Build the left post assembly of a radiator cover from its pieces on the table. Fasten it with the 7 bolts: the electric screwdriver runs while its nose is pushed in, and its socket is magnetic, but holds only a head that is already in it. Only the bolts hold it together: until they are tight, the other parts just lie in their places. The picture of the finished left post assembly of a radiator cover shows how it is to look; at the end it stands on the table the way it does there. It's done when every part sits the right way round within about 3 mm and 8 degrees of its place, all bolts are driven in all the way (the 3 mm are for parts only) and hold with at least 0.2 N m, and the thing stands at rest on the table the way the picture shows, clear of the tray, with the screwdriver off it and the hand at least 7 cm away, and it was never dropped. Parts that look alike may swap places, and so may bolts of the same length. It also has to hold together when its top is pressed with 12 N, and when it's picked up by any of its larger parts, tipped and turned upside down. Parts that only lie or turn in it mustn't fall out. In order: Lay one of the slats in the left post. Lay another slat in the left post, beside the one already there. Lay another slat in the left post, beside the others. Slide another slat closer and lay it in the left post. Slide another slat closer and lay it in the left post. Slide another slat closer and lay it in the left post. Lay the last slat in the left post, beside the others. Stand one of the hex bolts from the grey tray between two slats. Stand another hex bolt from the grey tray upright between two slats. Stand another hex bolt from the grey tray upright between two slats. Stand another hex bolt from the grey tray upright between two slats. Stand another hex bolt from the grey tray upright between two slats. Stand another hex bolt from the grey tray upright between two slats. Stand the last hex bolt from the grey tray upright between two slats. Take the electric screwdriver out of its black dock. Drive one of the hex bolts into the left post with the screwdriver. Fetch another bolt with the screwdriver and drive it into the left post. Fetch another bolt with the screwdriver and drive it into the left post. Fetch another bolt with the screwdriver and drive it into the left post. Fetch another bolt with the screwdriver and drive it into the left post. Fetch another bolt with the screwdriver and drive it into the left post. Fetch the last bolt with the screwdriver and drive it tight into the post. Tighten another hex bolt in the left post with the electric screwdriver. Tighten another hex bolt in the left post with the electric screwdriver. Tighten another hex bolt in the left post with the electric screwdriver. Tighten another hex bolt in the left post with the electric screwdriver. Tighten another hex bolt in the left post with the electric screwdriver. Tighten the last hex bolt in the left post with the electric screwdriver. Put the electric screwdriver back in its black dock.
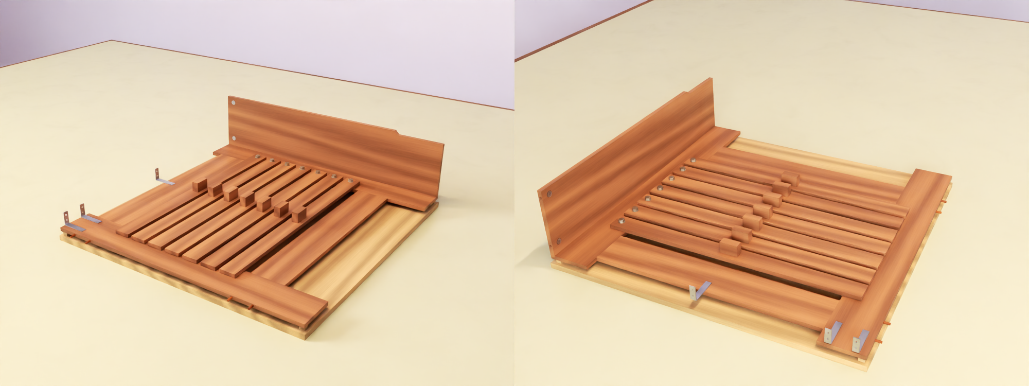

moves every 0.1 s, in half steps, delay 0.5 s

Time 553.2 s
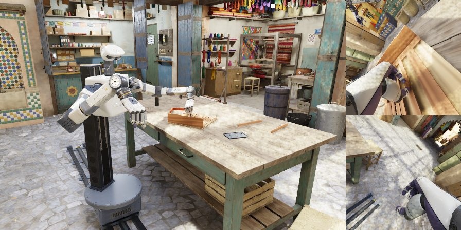C516 R459587511500600500578500437021t515522625i515572625m507543575r490540566l479539559e372586531 L535641730523596487546500589005t515467624i516440625m507455564r490458557l478459552e463597783

L498498500
L500498498500502500500
hold
hold
L500500500
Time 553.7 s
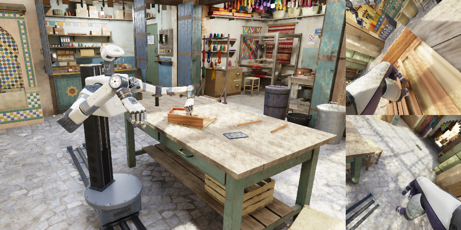C516 R459587511500600500578500437021t515522625i515572625m507543575r490540566l479539559e372586531 L535638730523596487548500588005t516467624i516440625m507455564r490458557l478459552e464597783

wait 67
Lt501495498
hold
hold
hold
L500502500
L500506500500500498500
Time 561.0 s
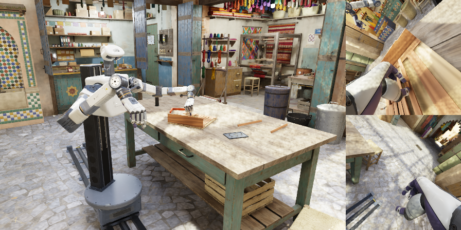C516 R459587511500600500578500437021t515522625i515572625m507543575r490540566l479539559e372586531 L535638730522596486550501586005t516467624i516440625m507455564r490458557l478459552e465597782

L500510500
L500512500498500498500
L500512500
L500510500
L500506500
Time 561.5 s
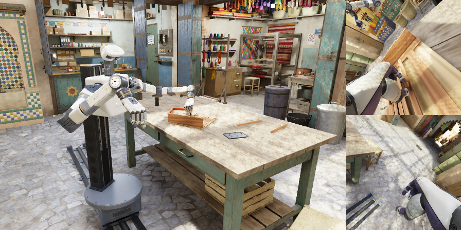C516 R459587511500600500578500437021t515522625i515572625m507543575r490540566l479539559e372586531 L535638730522596486550501586005t516467624i516440625m507455564r490458557l478459552e465597782

L500506500t501495499
hold
hold
hold
hold
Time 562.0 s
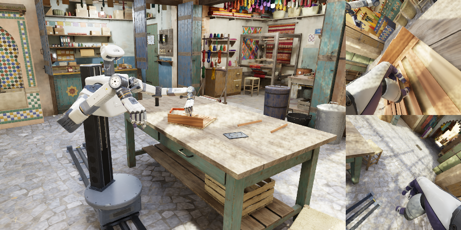C516 R459587511500600500578500437021t515522625i515572625m507543575r490540566l479539559e372586531 L535641730524596485550501586005t516467624i516440625m507455564r490458557l478459552e464598782

hold
hold
hold
hold
hold
hold
hold
hold
hold
hold
hold
hold
hold
hold
Lt500495499
hold
hold
hold
Lt501495499
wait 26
Li501506498
hold
hold
hold
hold
hold
hold
hold
hold
hold
hold
hold
hold
hold
hold
hold
hold
hold
hold
hold
hold
L502504498
L504504498
L502504498
hold
L500502502t500495499i500503500
L502502502
L500502500
Lt500495499i501506498
hold
